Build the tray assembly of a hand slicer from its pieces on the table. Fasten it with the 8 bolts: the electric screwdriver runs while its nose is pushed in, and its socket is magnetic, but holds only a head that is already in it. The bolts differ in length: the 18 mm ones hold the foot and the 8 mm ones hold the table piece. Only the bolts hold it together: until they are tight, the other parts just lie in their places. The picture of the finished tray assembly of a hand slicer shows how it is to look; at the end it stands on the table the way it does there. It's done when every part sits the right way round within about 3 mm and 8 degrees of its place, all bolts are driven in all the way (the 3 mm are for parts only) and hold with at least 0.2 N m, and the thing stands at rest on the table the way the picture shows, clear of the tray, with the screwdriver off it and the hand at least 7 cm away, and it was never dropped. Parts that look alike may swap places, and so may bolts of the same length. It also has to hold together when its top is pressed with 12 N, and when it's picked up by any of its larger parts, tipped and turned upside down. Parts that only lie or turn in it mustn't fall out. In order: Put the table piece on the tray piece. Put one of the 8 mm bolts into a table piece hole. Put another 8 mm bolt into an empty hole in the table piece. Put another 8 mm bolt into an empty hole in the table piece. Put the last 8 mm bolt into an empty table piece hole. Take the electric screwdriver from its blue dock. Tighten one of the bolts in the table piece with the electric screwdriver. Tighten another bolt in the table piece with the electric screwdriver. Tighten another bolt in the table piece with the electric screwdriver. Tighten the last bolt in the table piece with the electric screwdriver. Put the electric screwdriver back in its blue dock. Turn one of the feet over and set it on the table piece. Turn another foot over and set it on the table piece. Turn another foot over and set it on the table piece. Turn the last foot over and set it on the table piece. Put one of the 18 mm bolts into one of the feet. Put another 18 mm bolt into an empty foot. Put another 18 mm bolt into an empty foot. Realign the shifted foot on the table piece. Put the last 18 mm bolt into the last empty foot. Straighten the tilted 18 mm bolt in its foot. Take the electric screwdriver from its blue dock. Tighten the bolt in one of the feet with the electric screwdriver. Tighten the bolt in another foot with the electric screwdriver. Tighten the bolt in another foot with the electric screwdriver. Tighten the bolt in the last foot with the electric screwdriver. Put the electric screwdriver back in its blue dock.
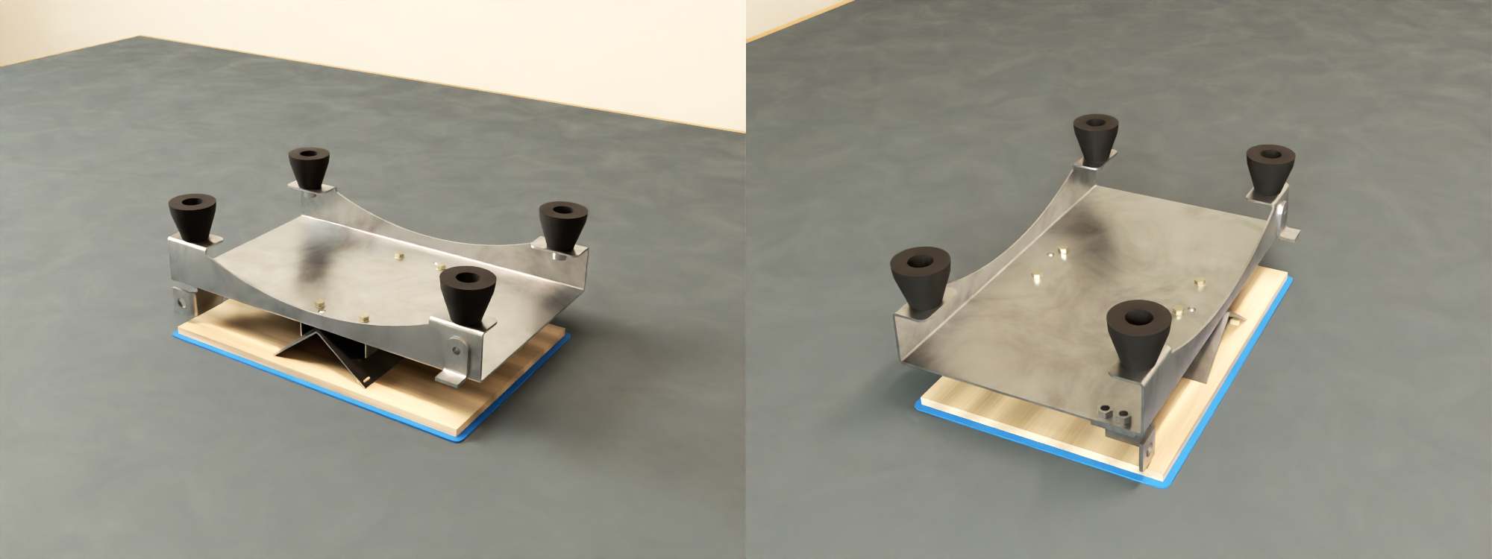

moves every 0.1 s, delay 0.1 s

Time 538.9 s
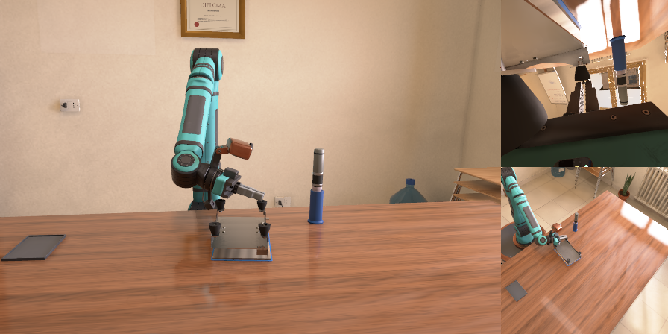C512 R510577527594527480520503598006

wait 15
R500500501
R500499501
hold
hold
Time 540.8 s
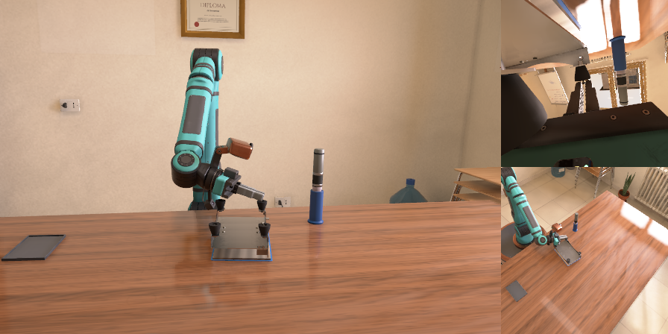C512 R510577527594528480520503598006

R501500501
hold
hold
hold
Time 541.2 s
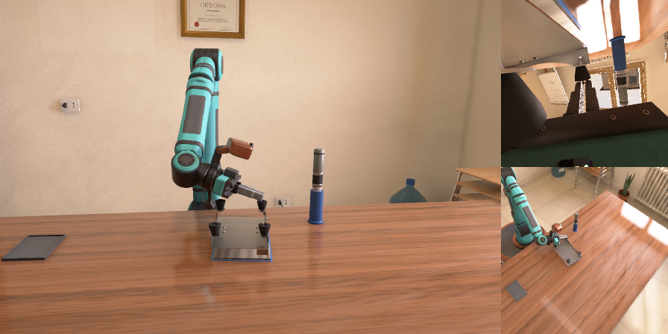C512 R510577527594528480520504598006

hold
R501501501
R500501500
hold
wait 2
